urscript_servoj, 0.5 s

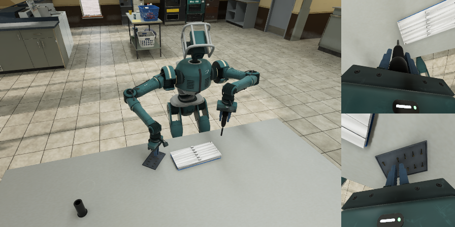R joints 78 67 -95 91 -95 74 -21, 457 -406 46, 0 -1 -100, 72 -70 0, 8. L joints 103 13 -90 75 -78 96 33, 501 20 265, 0 0 -100, -50 -87 0, 35. Torso joints 354. Base. Camera 1366 -572 999, -79 23 -57, 28 96 0
servoj([1.3669, 1.1668, -1.6617, 1.5812, -1.6572, 1.2967, -0.3656]) # right
rq_move(236) # right
servoj([1.7996, 0.2203, -1.5731, 1.3149, -1.3669, 1.6746, 0.5774]) # left
rq_move(175) # left
set_torso([0.354])
set_base([0.000, 0.000, 0.0000])

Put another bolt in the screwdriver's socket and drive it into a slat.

servoj([1.3249, 1.1457, -1.6713, 1.5467, -1.6696, 1.2469, -0.3638]) # right
rq_move(234) # right
servoj([1.8009, 0.2206, -1.5721, 1.3153, -1.3662, 1.6758, 0.5779]) # left
rq_move(255) # left
set_base([0.000, 0.000, 0.0002])
